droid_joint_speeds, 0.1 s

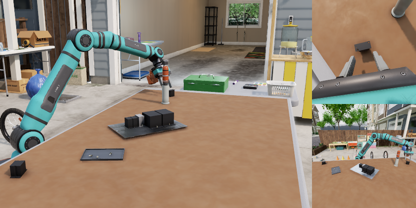R joints -56 30 77 -31 75 -82, 644 665 59, 42 -27 -87, -54 -84 0, 53. Camera 1116 -1372 475, -25 94 -25, 97 26 0

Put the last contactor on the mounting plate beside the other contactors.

[0.03, -0.01, 0.13, -0.03, -0.16, -0.04, 0.52]
